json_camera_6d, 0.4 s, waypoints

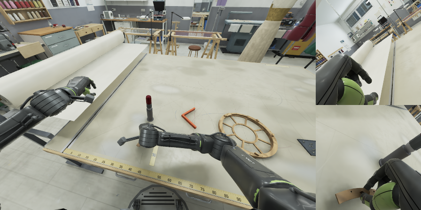R -74 183 592, -1 70 71, -23 -69 68, 0, tips 15 38 124, 16 58 125, 6 44 67, -9 41 60, -21 40 54. L -326 -74 535, -3 17 98, 3 98 -17, 10, tips 15 -29 124, 15 -64 125, 7 -44 74, -10 -40 66, -22 -39 59. Base. Head 0 45. Camera 1365, 0 -71 -71
{"right": {"position": [-0.074, 0.183, 0.592], "rotation": [-0.973, 0.159, -0.167, -0.231, -0.694, 0.682], "gripper": 0.000, "thumb": [0.015, 0.038, 0.124], "index": [0.016, 0.058, 0.125], "middle": [0.006, 0.044, 0.067], "ring": [-0.009, 0.041, 0.060], "little": [-0.021, 0.040, 0.054]}, "left": {"position": [-0.326, -0.074, 0.535], "rotation": [0.999, -0.029, 0.035, 0.035, 0.985, -0.170], "gripper": 0.010, "thumb": [0.015, -0.029, 0.124], "index": [0.015, -0.064, 0.125], "middle": [0.007, -0.044, 0.074], "ring": [-0.010, -0.040, 0.066], "little": [-0.022, -0.039, 0.059]}, "base": [0.000, 0.000, 0.000], "head": [0.001, 0.787]}

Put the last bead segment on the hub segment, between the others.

{"right": {"position": [-0.074, 0.181, 0.590], "rotation": [-0.973, 0.160, -0.167, -0.231, -0.692, 0.683], "gripper": 0.000, "thumb": [0.016, 0.042, 0.123], "index": [0.016, 0.053, 0.124], "middle": [0.006, 0.044, 0.067], "ring": [-0.011, 0.041, 0.059], "little": [-0.021, 0.041, 0.054]}, "left": {"position": [-0.326, -0.074, 0.535], "rotation": [0.999, -0.029, 0.035, 0.035, 0.985, -0.170], "gripper": 0.010, "thumb": [0.015, -0.029, 0.124], "index": [0.015, -0.065, 0.125], "middle": [0.007, -0.044, 0.074], "ring": [-0.010, -0.040, 0.065], "little": [-0.022, -0.039, 0.059]}, "base": [0.000, 0.000, 0.000], "head": [0.001, 0.787]}
